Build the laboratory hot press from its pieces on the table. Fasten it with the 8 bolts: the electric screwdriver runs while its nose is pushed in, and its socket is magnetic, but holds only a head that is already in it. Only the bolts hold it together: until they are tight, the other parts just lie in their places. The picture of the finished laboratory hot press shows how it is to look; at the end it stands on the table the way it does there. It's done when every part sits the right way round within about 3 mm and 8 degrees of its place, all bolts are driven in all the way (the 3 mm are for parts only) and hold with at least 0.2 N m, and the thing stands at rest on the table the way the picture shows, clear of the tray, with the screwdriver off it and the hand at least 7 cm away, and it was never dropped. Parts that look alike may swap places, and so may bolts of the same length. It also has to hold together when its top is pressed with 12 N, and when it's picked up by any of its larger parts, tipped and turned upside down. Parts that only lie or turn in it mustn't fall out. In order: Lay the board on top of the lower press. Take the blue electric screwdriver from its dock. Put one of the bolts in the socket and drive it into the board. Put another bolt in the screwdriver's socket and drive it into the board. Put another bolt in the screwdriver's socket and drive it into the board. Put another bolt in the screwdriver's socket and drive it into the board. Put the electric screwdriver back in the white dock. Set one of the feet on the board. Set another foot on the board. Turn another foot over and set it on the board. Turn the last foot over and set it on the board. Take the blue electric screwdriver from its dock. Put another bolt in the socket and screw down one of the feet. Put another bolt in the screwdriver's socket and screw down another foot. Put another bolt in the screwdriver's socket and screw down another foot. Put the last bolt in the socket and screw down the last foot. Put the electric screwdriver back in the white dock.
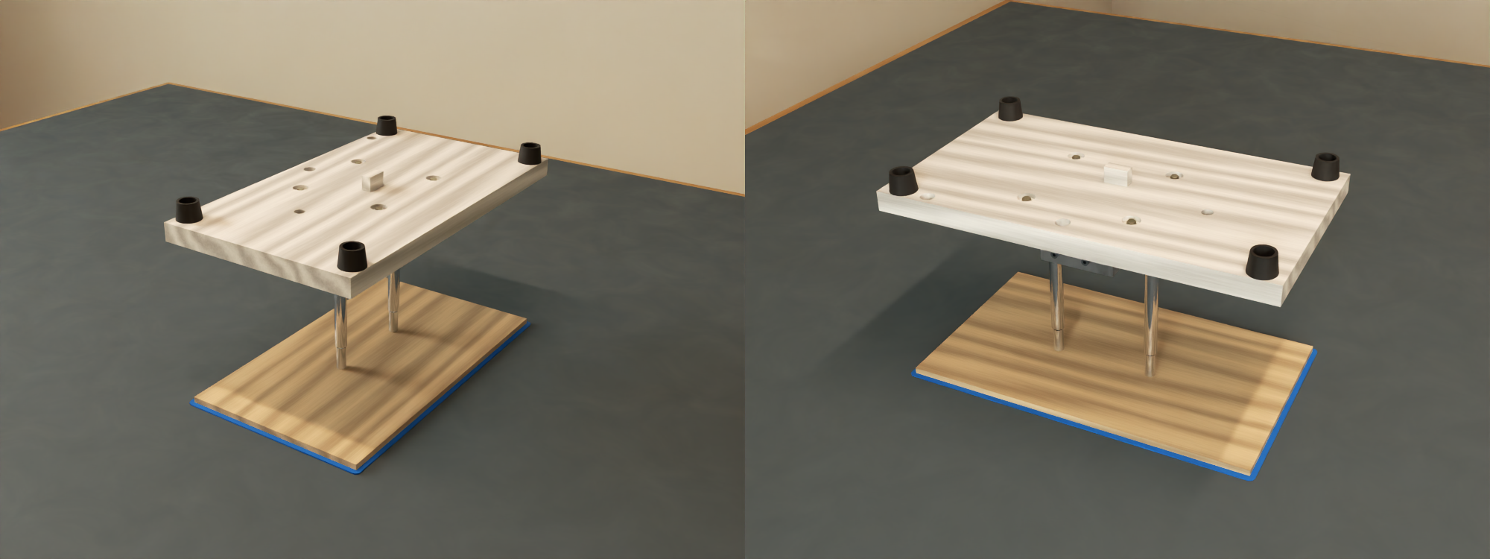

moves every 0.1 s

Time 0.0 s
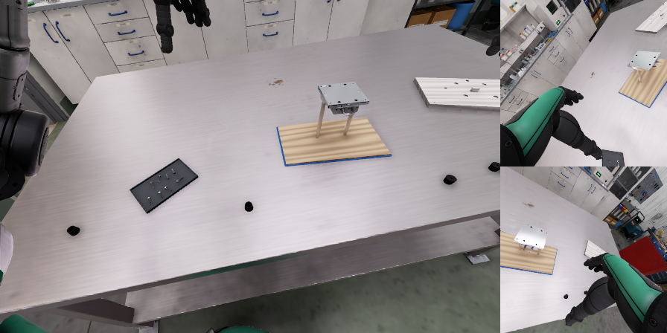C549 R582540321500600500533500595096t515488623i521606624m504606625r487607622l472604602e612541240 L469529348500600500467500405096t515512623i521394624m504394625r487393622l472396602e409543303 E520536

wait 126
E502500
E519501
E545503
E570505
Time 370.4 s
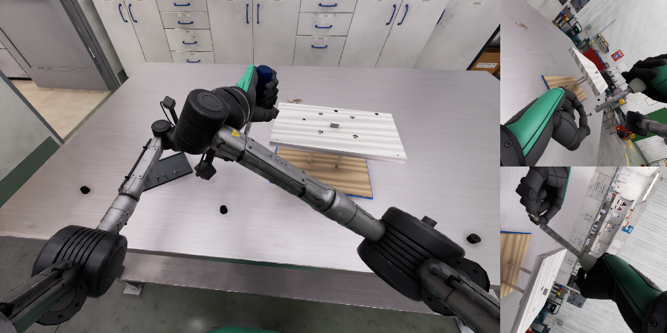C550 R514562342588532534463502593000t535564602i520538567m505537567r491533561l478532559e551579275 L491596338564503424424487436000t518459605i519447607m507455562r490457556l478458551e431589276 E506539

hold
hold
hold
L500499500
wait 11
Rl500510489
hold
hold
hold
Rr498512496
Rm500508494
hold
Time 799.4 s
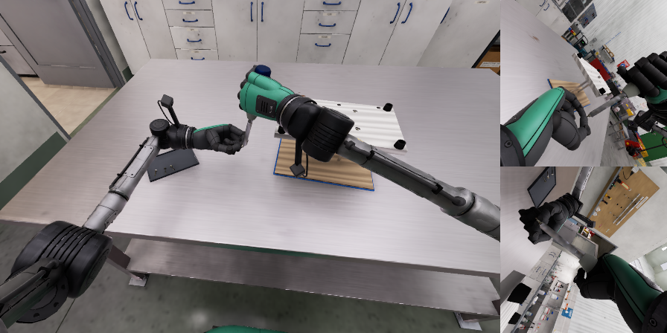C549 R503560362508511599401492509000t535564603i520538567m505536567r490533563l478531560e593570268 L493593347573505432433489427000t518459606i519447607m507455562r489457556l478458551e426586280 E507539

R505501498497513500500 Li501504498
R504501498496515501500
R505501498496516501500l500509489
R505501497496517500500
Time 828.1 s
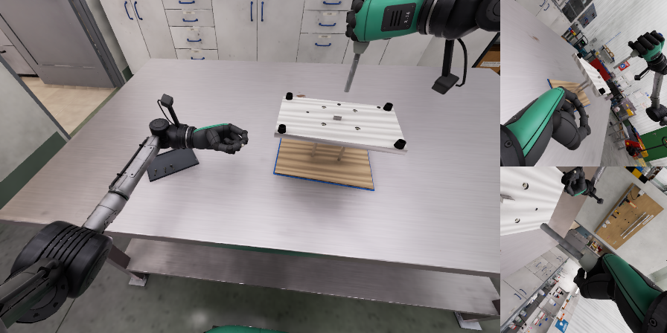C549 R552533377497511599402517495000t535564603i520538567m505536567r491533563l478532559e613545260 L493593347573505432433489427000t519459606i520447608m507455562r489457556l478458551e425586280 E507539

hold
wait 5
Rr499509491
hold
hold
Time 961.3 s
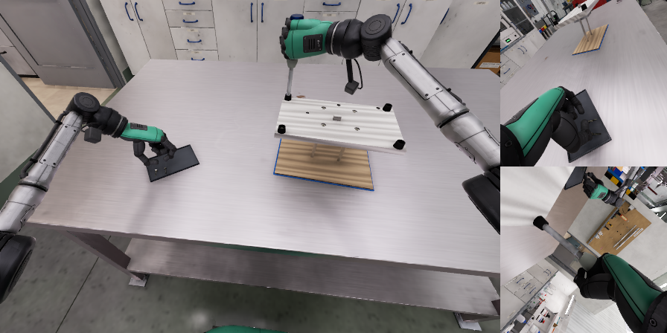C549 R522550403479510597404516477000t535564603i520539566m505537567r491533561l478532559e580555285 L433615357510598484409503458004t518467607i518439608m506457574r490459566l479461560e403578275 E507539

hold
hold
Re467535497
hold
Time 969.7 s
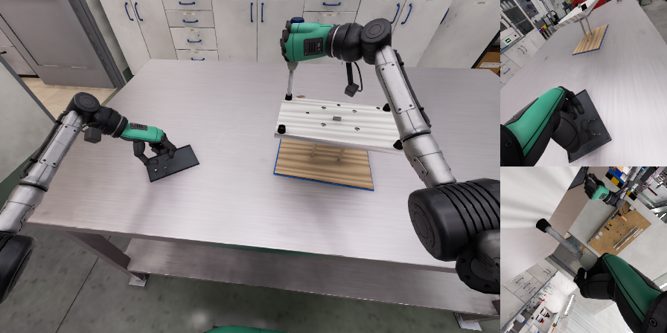C549 R523552402479509597404516477000t535564603i520539566m505537566r491534561l478532559e567566284 L433615356510598484409503458004t518467607i518439608m506457574r490459566l479461560e403577275 E507539

hold
R500506501
hold
R500507501
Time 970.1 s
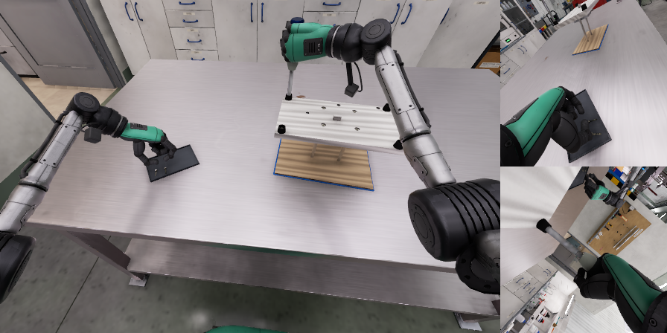C549 R523552402479509597404516477000t535564603i520539566m505537566r491534561l478532559e567566284 L433615357510598484409503458004t518467607i518439608m506457574r490459566l479461560e403577275 E507539

hold
hold
hold
hold
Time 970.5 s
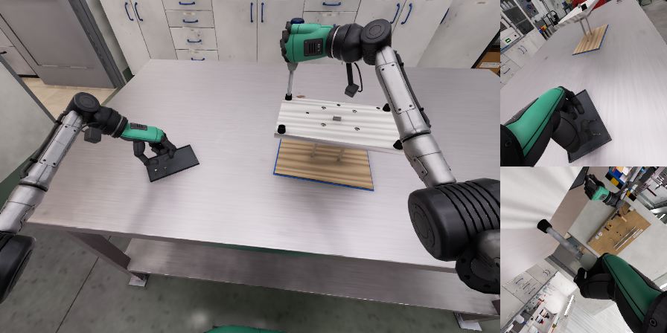C549 R523552402478509597404516477000t535564603i520539566m505537567r491534561l478532559e567566284 L433615357510598484409503458004t518467607i518439608m506457574r490459566l479461560e403577275 E507539

Ri500507489m500508494
hold
hold
R500507501
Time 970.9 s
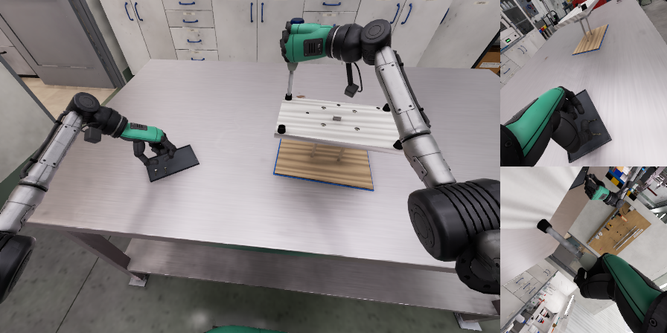C549 R523552402479509597404516477000t535564603i520539566m506537567r491534561l478532559e567566284 L433615357510598484409503458004t518467607i518439608m506457574r490459566l479461560e403577275 E507539

hold
hold
hold
hold
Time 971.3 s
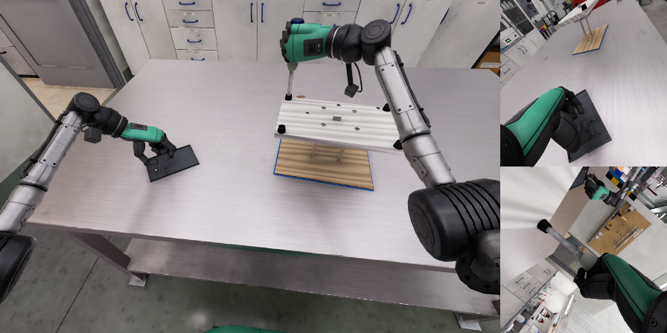C549 R523552402479509597404516477000t535564603i520539566m506537567r491534561l478532559e567566284 L433615357510598484409503458004t518467607i518439608m506457574r490459566l479461560e403578275 E507539

hold
hold
hold
hold
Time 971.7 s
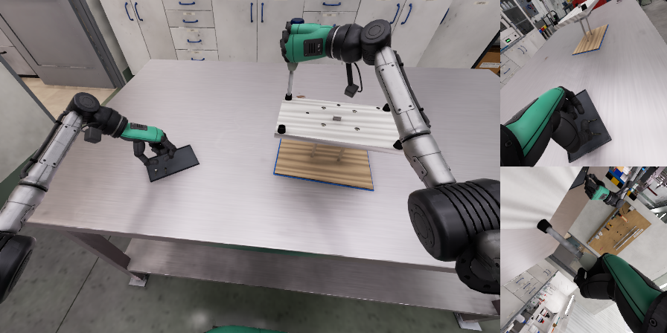C549 R523552402479509597404516477000t535564603i520539566m506537567r491534561l478532559e567566284 L433615357510598484409503458004t518467607i518439608m506457574r490459566l479461560e403578275 E507539

hold
hold
hold
hold
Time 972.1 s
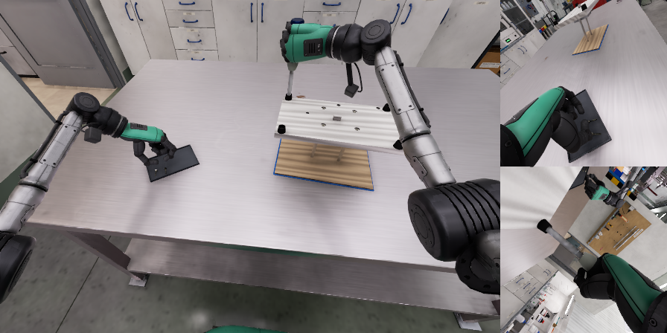C549 R523552402479509597404516477000t535564603i520539566m506537567r491534561l478532559e567566284 L433615357510598484409503458004t518467607i518439608m506457574r490459566l479461560e403578275 E507539

Rr499509496 L500501500
L501507499499500502500
L502513497498500504500
L502514497498500505500
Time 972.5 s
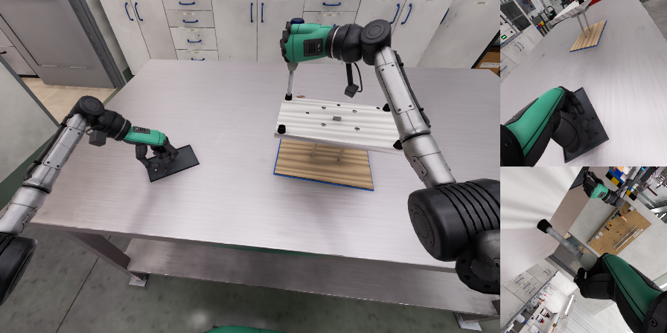C549 R523552402479509597404516477000t535564603i520539566m506537567r491533561l478532559e567566284 L433618355507598483409499458004t518467607i518439608m506457574r490459566l479461560e403578274 E507539

L501512498498500504500
L500509500498500503500
L501507500498500503500
L501506501
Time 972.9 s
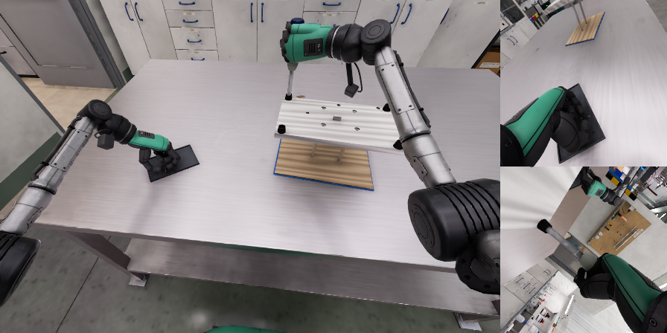C549 R523552402479509597404516477000t535564603i520539566m506537567r491533561l478532559e567566284 L433622355502598481410494458004t518467607i518439608m506457574r490459566l479461560e404578275 E507539

L500505501499500502500
L500503501
Rm500508493
hold
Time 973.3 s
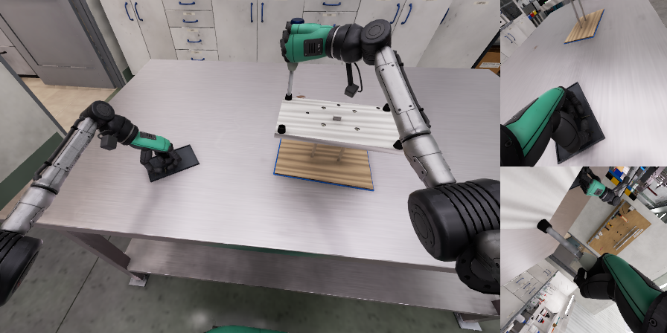C549 R523552402479509597404516477000t535564603i520539566m506537566r491533561l478532559e567566284 L433623355501598480410492458004t518467607i518439608m506457574r490459566l479461560e404578275 E507539

Rr499510497
hold
hold
hold
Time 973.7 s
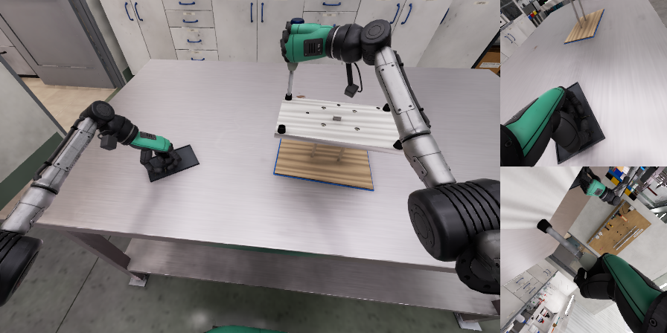C549 R523552402479509597404516477000t535564603i520539566m506537566r491534561l478532559e567566284 L433623355501598480410492458004t518467607i518439608m506457574r490459566l479461560e404578275 E507539

hold
L500501501
Rm499508494 L500502501
Rr498510497 L500502501
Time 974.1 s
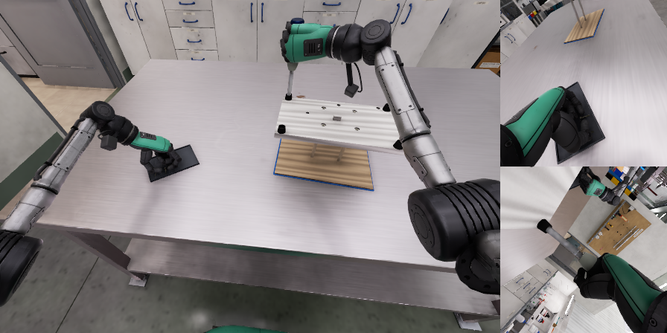C549 R523552402479509597404516477000t535564603i520539566m505537566r491534561l478532559e567566284 L433623355501598480410492458004t518467607i518439608m506457574r490459566l479461560e404578275 E507539

L500503500
Rm500508494
L500503500500500500500
Lt500499499
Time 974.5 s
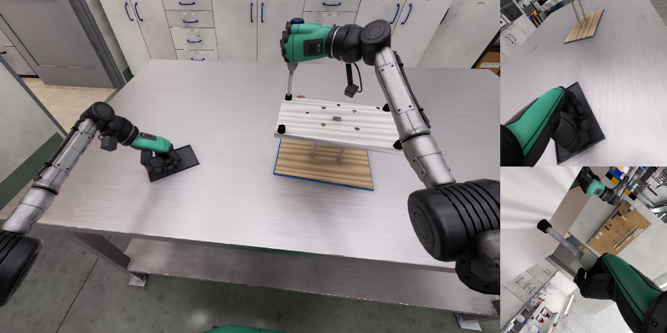C549 R523552403479509597404516477000t535564603i520539566m505537566r490533561l478532559e567566284 L433623355501598480410492458004t518467607i518440607m506457574r490459566l479461560e404579275 E507539

Lt500496498i500502499m500500498r500500499l500500499
Lt501494497i501504498m500500497r500500497l500500497
Lm500500497l501500497
Lm500500497r500500497
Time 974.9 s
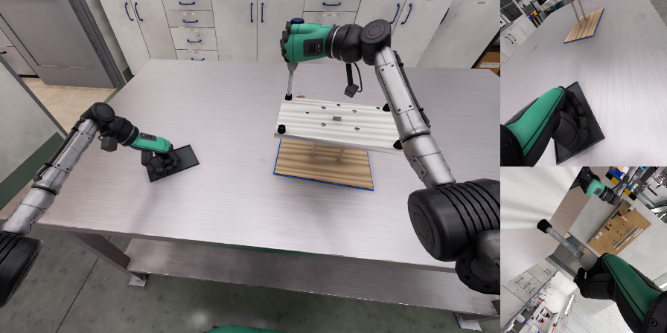C549 R523552402479509597404516477000t535564603i520539566m505537566r490533561l478532559e567566284 L433624355501598480410492458000t518461604i519443605m506457571r490459563l479461557e404579275 E507539

Lt500499500i500502500m500500497r500500497l501499498
Li500501501m500500497r500500497l500500498
Rr499510497 L500502501t500499500i500502500m500500497r500500497l500500498
Lt499498500i500502500m500500497r500500497l500500498
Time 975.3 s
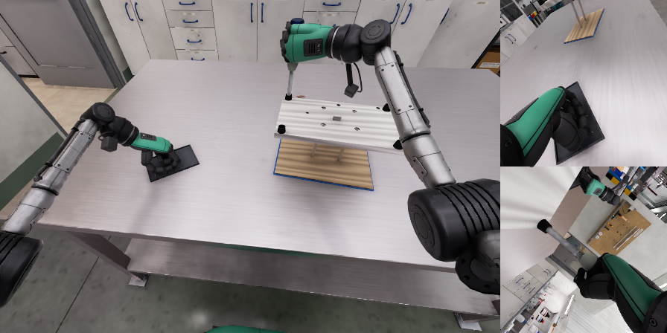C549 R523552402479509597404516477000t535564603i520539566m505537566r490533561l478532559e567566284 L434624355501598480410492458000t518460604i519445605m506457567r490459560l479460554e404579275 E507539

Li500503500m500500497l500499498
Lt500499500r500499498l500499498
Lt500498500i500502500m500499498
Li500503500r500499498l500499499
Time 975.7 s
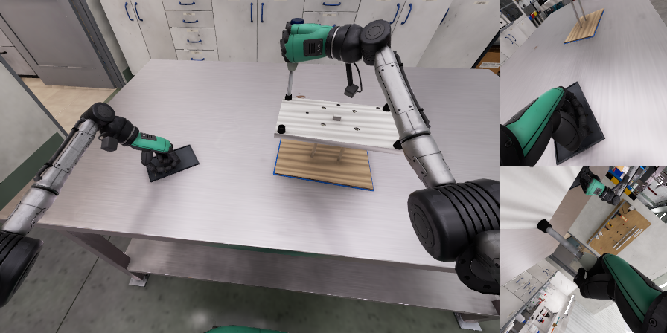C549 R523552403479509597404516477000t535564603i520539566m505537566r491534561l478532559e567566284 L434624355501598480410493458000t518459604i519446606m506456564r490459557l479459552e404579275 E507539

Rm501508494 Lt500497499m500499499r499499499l500499499
Ri501507489 Li501503499m500499499r499499499
Lt501496499i501503499r500499499
Rm500508494 Lr500499499
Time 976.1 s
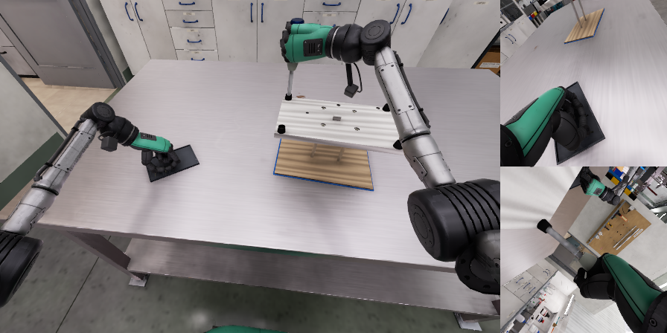C549 R523552403479509597404516477000t535564603i520539566m506537566r491534561l478532559e567566284 L433624355501598480410492458000t518459605i520446607m506455563r490458556l478458551e404579275 E507539

hold
Ri500507489
hold
Rm499508494 Li500504498
Le505505500
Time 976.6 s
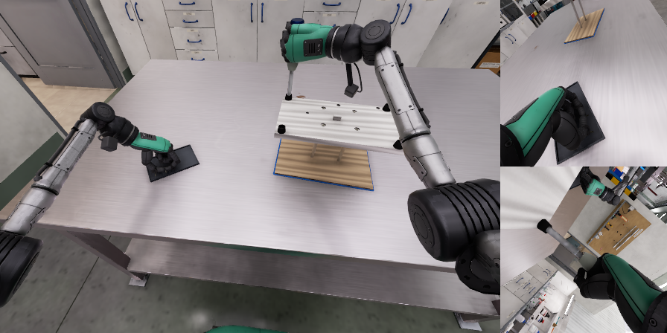C549 R523552403479509597404516477000t535564603i520539566m506537566r491534561l478532559e567566284 L433624355501598480410492458000t518459605i519446607m506455563r490457556l478458551e404579275 E507539

hold
hold
hold
Lt500496498
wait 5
Rm500508494
hold
Rr499510498
hold
hold
hold
Rr499510497
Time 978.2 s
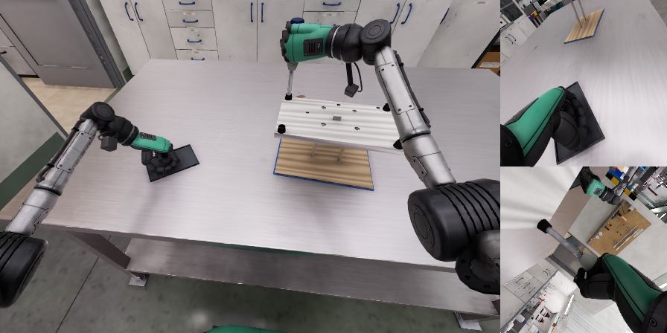C549 R523552402479509597404516477000t535564603i520539566m505537566r491534562l478532559e567566284 L433623355501598480410492458000t518459605i519446607m506455563r490457556l478458551e405580275 E507539

hold
hold
hold
hold
